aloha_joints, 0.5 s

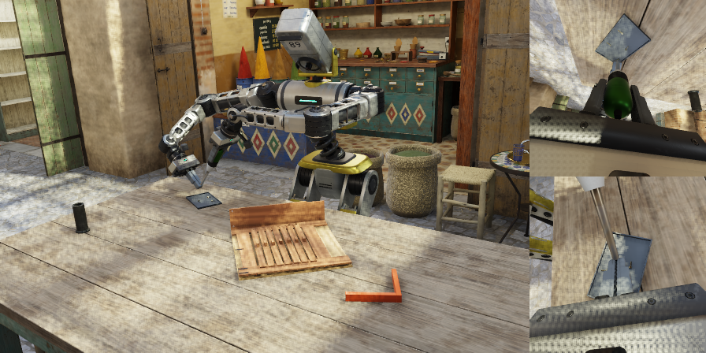R joints 55 77 -75 88 -49 68 -97, 392 -330 64, 0 71 -71, 100 0 0, 2. L joints 86 -5 -86 81 88 -58 -6, 391 -229 187, 1 -59 -81, 100 0 1, 36. Torso joints 364. Base. Camera 1705 1019 677, -75 -59 -30, -60 80 -6
[1.494, -0.080, -1.493, 1.408, 1.542, -1.014, -0.105, 0.32, 0.956, 1.345, -1.317, 1.530, -0.849, 1.191, -1.700, 0.01, 0.364, 0.000, 0.000, 0.000]

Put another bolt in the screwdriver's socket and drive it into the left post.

[1.497, -0.077, -1.491, 1.413, 1.543, -1.019, -0.102, 0.23, 0.955, 1.345, -1.317, 1.529, -0.845, 1.193, -1.703, 0.14, 0.364, 0.000, 0.000, 0.000]
